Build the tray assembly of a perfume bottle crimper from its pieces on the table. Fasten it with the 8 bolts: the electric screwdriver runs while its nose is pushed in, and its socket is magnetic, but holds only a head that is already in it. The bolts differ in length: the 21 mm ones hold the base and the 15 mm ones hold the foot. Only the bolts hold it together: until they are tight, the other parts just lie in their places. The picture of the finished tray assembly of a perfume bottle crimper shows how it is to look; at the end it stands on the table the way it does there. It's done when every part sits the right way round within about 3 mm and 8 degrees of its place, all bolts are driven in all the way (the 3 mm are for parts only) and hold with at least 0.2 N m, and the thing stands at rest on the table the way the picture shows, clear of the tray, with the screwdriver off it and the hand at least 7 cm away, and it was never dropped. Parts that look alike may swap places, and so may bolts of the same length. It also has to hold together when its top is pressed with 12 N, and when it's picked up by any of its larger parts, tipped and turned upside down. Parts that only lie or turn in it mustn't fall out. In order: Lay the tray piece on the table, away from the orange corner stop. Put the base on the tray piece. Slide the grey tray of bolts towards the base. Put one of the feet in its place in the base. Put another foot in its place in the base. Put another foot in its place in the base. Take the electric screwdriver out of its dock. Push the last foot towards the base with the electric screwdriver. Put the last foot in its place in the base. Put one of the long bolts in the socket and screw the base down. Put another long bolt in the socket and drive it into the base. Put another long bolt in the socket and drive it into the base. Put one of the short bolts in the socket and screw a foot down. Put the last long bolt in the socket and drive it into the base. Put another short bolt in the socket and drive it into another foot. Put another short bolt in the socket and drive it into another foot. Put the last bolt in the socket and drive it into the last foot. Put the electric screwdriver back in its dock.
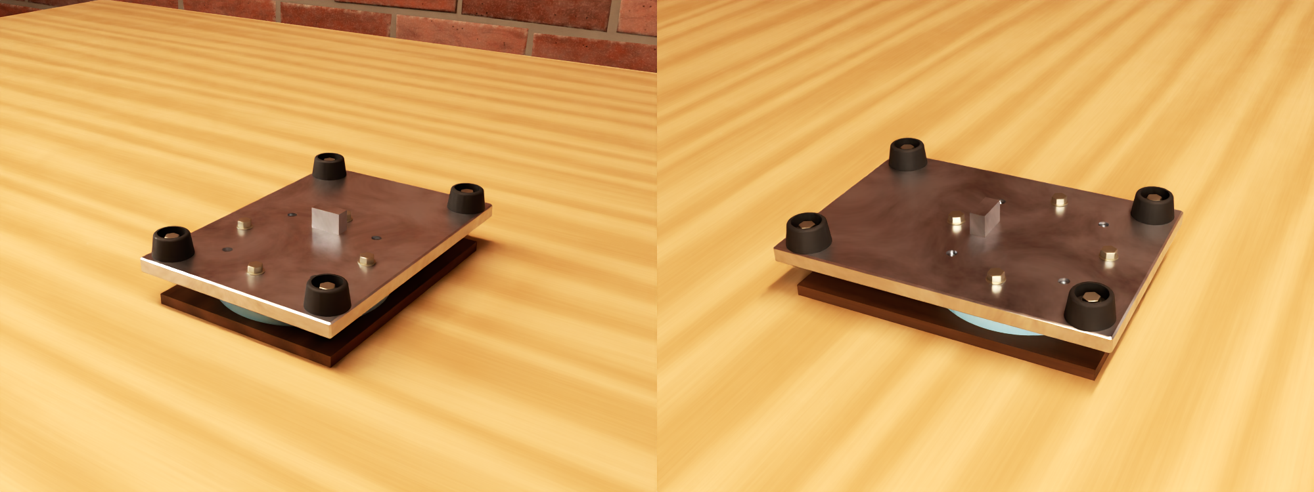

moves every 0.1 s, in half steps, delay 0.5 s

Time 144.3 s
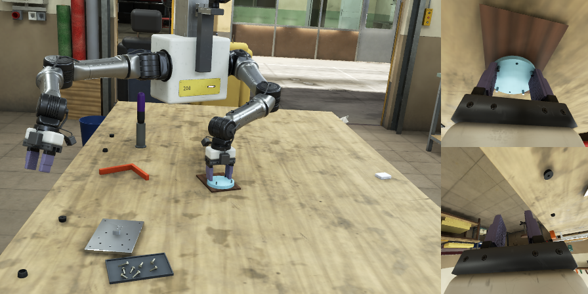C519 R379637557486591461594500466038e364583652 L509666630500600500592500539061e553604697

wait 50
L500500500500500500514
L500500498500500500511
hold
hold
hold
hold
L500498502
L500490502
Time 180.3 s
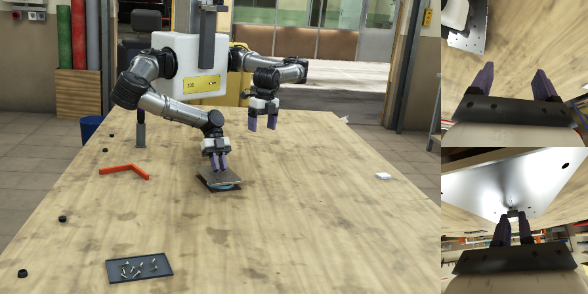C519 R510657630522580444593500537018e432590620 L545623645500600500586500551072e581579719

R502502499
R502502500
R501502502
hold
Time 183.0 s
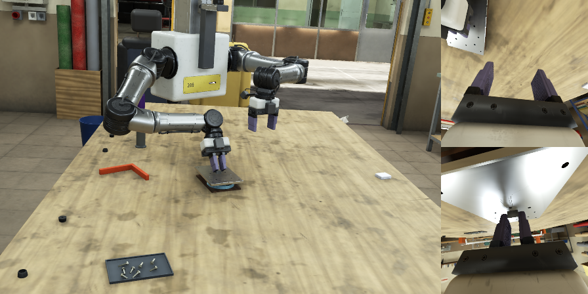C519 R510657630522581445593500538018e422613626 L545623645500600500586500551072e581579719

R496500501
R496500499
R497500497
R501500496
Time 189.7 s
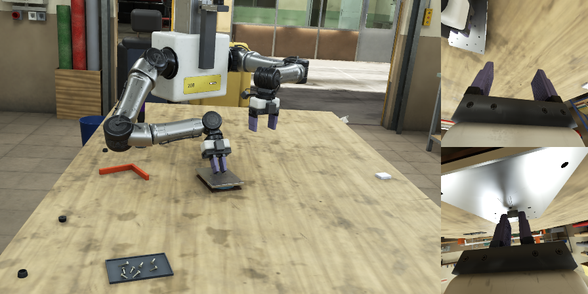C519 R510659630523581446592499538018e418630636 L545623646500600500586500551072e581579719

R476500480
R485500486
R491500494
hold
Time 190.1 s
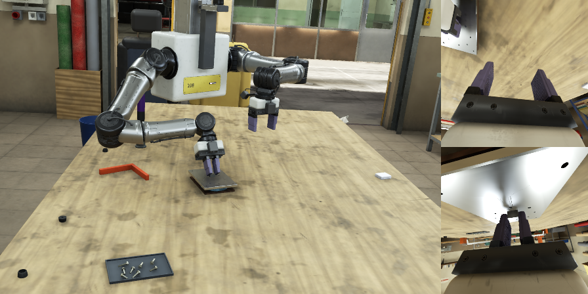C519 R503659623523580445593500538018e410626635 L545623646500600500586500551072e581579719

hold
hold
hold
hold
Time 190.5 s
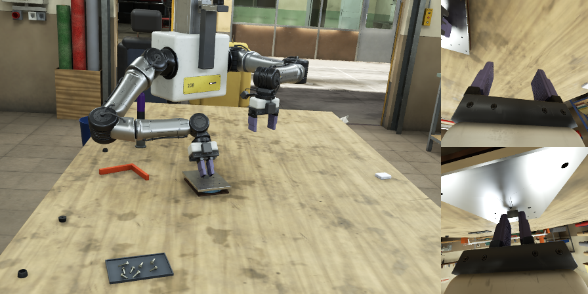C519 R499659620523580445593500538018e407624635 L545623646500600500586500551072e581579719

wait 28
R497502497500500502514
R497502497500500502510
hold
hold
R498502500500500500500
hold
R500498500
R500490498
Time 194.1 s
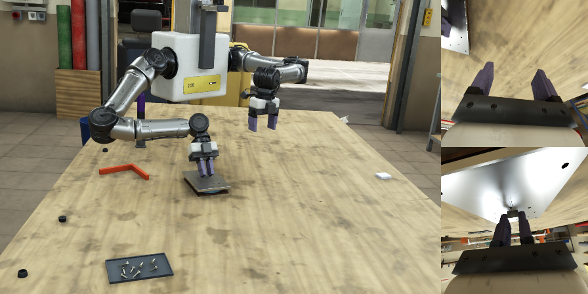C519 R499659620522580445593500538022e407624635 L545623646500600500586500551072e581579719

R500478498
R500462500
R500454500
R500464500
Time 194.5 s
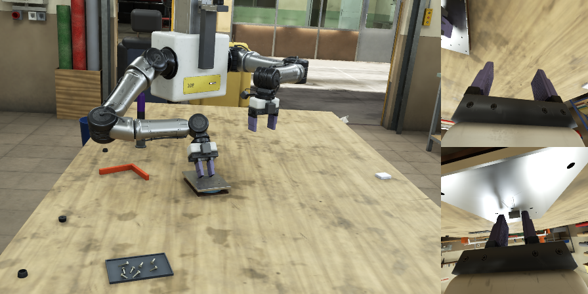C519 R498659620522580445593500538028e407624635 L545623646500600500586500551072e581579719

R500476500
R500480500
R500476498
R499464498
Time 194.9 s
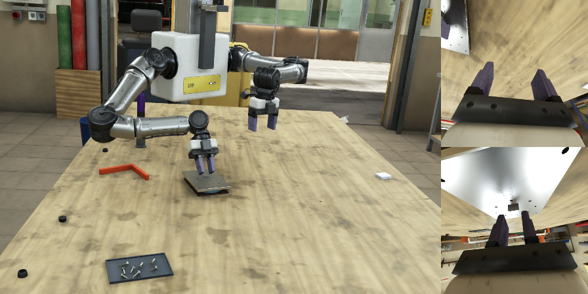C519 R499653620522580445593500537028e407622634 L545623646500600500586500551072e581579719

R500448500e505476487
R500434502
R500430500
R500436500
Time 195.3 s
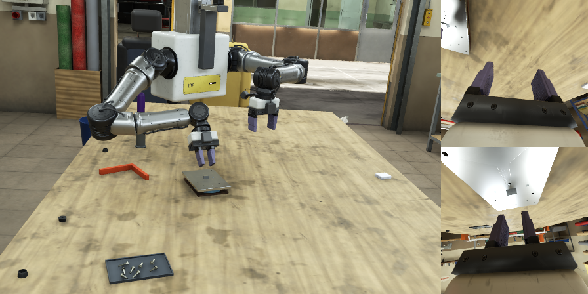C519 R499648620522580445593500538028e408620633 L545623646500600500586500551072e581579719

R500448500
R500462500
R500478500
R500490500
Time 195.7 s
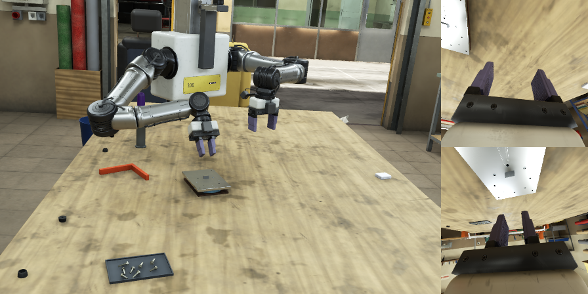C519 R498636620522580445593500537028e409615630 L545623646500600500586500551072e581579719

hold
hold
hold
hold
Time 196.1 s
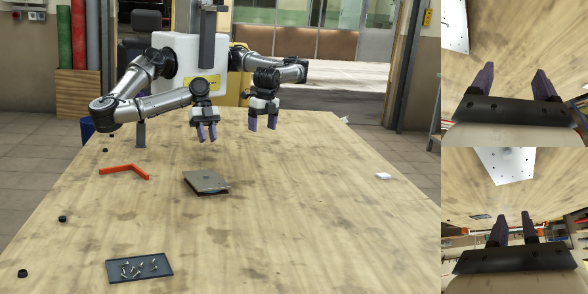C519 R498626620522580445593500537028e411612629 L545623646500600500586500551072e581579719

hold
B500500506
B500500520
B500500539
B500500554
B500500563
B500500565
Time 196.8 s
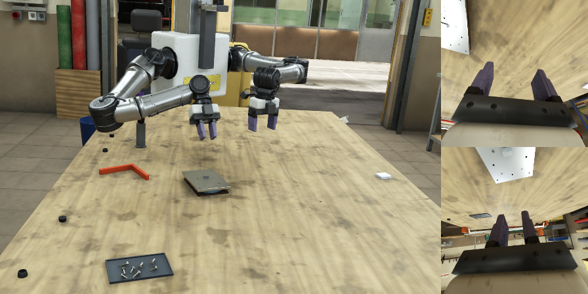C519 R498625620522580445593500538028e412612628 L545623646500600500586500551072e582579719

B500499561
B500499552
B500500538
B500501520
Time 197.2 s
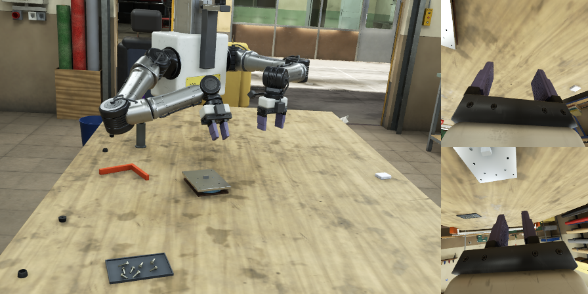C519 R515625624529580448587500549028e431612621 L558623655500600500579500561072e586579735

hold
R498500500
hold
hold
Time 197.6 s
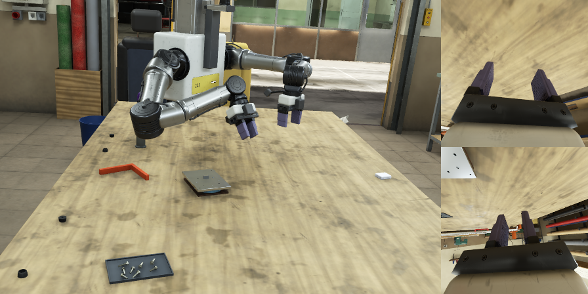C519 R538625633537580454578500563028e453612616 L575623671500600500568500573072e589579753

hold
hold
hold
hold
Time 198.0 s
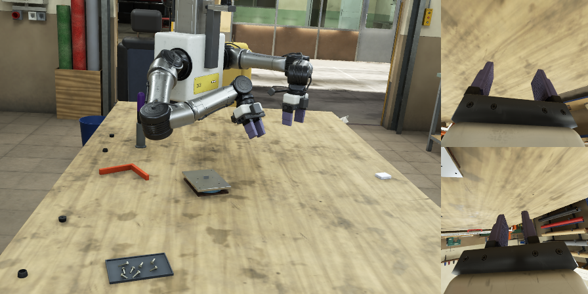C519 R540625634538580454577500564028e455612616 L576623673500600500566500575072e589579754

hold
hold
hold
R500504500 L500504500
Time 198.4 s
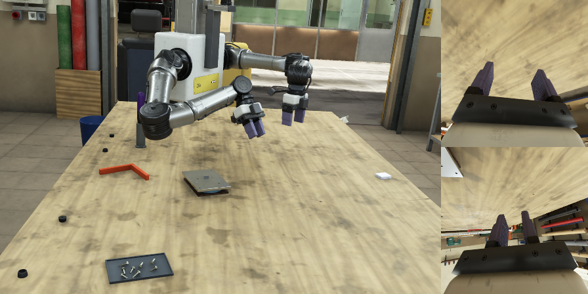C519 R540625635538580454577500564028e455612616 L577623673500600500566500575072e589579754

R500514500e500514500 L500514500
R500532500e500532500 L500532500
R500548500e500548500 L500548500e500548500
R500554500e500556500 L500554500e500556500
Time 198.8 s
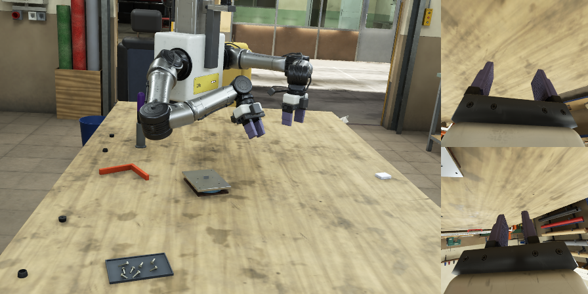C519 R540625635538580454577500564028e455612616 L577623673500600500566500575072e589579754

R500556500e502560499 L500556500e500558500
R500556500e500558498 L500554500e500556500
R500548500e501548496 L500546500
R500532500e503534495 L500532500
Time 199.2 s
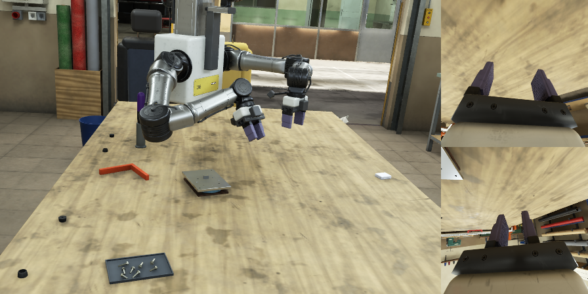C519 R540630635538580454577500564028e455618616 L577628673500600500566500575072e589585754

R498514500 L500514500
hold
hold
hold
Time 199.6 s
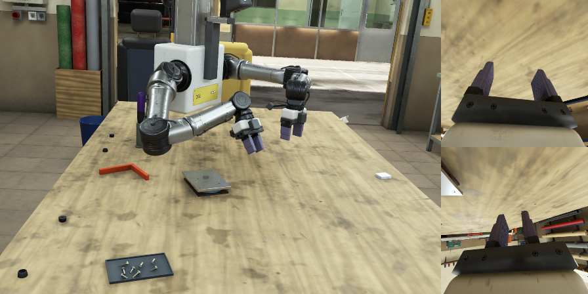C519 R540642635538580454577500564028e454630617 L577640673500600500566500575072e589597754

hold
hold
hold
hold
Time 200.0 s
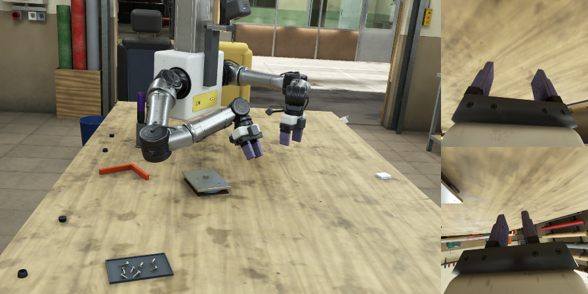C519 R540644635538580454577500564028e454632616 L577643673500600500566500575072e589600754

hold
hold
hold
hold
hold
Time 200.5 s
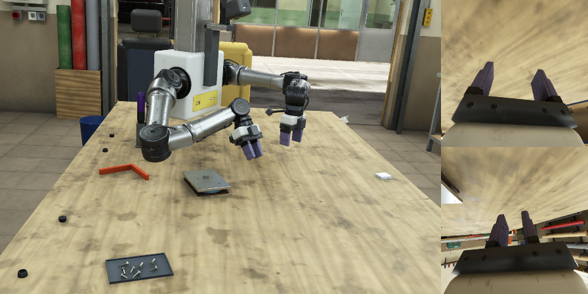C519 R540645635538580454577500564028e454632616 L577643673500600500566500575072e589600754

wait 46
R500500500500500500497
R500500494502496500507 L503496503
R498502485506490501490 L506488508
R492504465515476506500 L517470516
R487506445523462508500 L526454527e516468527
R483506428529452507484 L535438535
R481506419533448506482 L543428542
R480504413535448498500 L545428542
R481502409536450488500 L540436539
